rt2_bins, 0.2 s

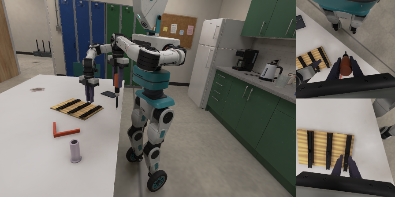R 444 -132 101, 0 -1 -100, -51 86 -1, 22. L 331 60 268, -1 0 -100, -31 95 0, 35. Base. Camera 718 871 578, -57 -72 -40, -81 58 11

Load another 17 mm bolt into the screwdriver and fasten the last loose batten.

0 124 116 128 128 128 122 211 130 119 128 128 128 120 205 128 128 117
